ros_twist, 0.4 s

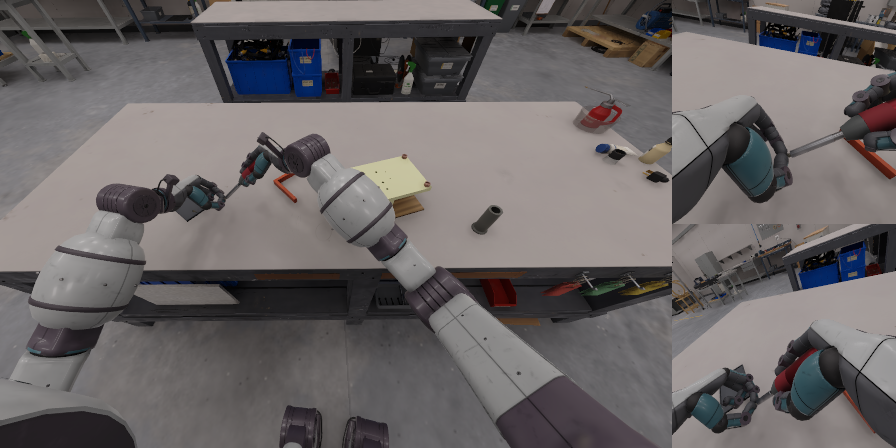R 689 346 136, -27 73 -63, 95 31 -6, 23, tips 20 35 153, 33 78 155, 8 78 154. L 650 439 51, 28 -54 -79, -85 -53 6, 0, tips 24 -50 133, 28 -65 135, 9 -54 85. Base. Head 8 54. Camera 216 10 599, 58 8 -81, 14 -99 0

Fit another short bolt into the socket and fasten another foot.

right_twist: {linear: {x: 0.000, y: 0.000, z: 0.000}, angular: {x: 0.00, y: 0.00, z: 0.00}}
right_gripper: {position: 0.007}
right_thumb: {thumb_x: 0.000, thumb_y: 0.000, thumb_z: 0.000}
right_index: {index_x: 0.000, index_y: 0.000, index_z: 0.000}
right_middle: {middle_x: 0.000, middle_y: 0.000, middle_z: 0.000}
left_twist: {linear: {x: 0.001, y: -0.007, z: 0.003}, angular: {x: 0.00, y: 0.00, z: 0.00}}
left_gripper: {position: 0.000}
left_thumb: {thumb_x: 0.000, thumb_y: 0.000, thumb_z: 0.000}
left_index: {index_x: 0.000, index_y: 0.000, index_z: 0.000}
left_middle: {middle_x: 0.000, middle_y: 0.000, middle_z: 0.000}
cmd_vel: {linear: {x: 0.000, y: 0.000}, angular: {z: 0.000}}
head: {pan: 0.00, tilt: 0.00}
